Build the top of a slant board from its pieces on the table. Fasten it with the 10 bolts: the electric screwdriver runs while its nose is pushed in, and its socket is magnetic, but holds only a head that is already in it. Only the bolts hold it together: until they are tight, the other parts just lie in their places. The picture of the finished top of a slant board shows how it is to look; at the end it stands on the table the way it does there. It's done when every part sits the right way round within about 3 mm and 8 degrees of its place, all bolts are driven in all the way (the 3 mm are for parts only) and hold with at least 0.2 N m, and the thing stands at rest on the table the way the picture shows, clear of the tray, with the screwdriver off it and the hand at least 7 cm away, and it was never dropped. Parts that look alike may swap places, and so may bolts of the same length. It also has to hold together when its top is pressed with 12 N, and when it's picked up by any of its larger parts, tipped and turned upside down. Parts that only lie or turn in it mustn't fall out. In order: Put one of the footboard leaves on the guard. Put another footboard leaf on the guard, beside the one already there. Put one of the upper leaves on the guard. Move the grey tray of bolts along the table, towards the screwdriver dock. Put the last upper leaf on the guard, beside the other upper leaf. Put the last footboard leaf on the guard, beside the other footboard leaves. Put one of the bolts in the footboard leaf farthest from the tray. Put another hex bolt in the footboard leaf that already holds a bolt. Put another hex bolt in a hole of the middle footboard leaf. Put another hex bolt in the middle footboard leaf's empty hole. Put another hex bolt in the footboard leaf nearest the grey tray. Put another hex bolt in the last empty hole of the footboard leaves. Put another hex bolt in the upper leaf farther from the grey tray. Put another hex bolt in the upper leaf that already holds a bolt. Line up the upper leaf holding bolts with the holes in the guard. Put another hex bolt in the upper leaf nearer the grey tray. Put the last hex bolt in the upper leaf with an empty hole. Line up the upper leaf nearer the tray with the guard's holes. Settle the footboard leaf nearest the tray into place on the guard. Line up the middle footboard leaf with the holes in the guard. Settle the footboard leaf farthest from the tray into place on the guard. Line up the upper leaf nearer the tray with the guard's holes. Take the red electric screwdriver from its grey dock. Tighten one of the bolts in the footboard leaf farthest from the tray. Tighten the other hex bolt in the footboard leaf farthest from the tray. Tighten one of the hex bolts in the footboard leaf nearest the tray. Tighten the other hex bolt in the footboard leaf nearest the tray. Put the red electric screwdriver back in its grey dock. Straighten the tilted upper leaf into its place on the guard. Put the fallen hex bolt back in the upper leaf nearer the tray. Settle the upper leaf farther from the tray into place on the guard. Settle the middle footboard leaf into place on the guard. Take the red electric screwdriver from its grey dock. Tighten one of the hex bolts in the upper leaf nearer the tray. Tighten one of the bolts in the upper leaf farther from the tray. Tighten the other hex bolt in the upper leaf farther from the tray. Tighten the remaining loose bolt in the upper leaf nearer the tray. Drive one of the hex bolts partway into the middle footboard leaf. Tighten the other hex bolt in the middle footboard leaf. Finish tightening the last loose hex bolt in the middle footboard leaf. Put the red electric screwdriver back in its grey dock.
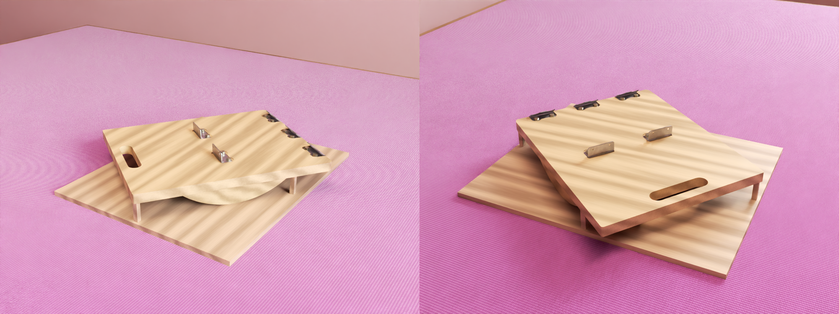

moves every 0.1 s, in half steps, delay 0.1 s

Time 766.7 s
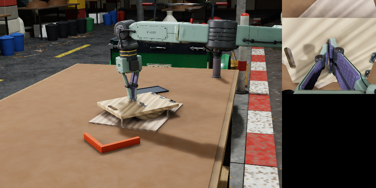C516 R486604607504600499585497552000e560542560

hold
hold
R500502500500500500514
R500502500500500500503
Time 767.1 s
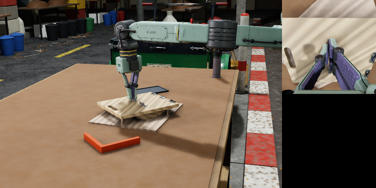C516 R486604607504600499585497552000e560542560

hold
hold
R500498500
R499494501
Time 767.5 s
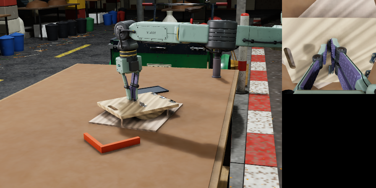C516 R486604607504600499585497552008e560542560

R500488503500500500536
R501484501
R501482499500500500540
R500484500500500500540
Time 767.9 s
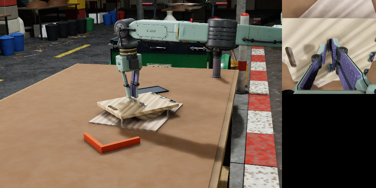C516 R486602607504600498585497552016e560541560

R499490501500500500533
hold
R500500500
hold
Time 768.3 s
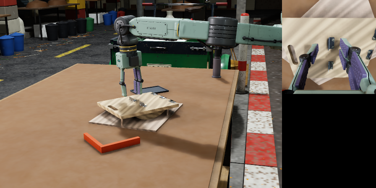C516 R486600607504600498585497552052e560540560

hold
hold
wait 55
R500502500501500499460
R500510500506500500460
